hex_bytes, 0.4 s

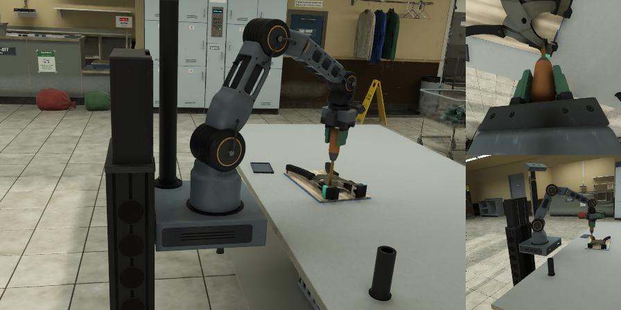R 348 368 1431, 0 100 1, 70 0 -71, 34. Base. Camera 567, 1 29 96, 100 -5 0

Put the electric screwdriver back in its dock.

800800800800800800BE6800800800
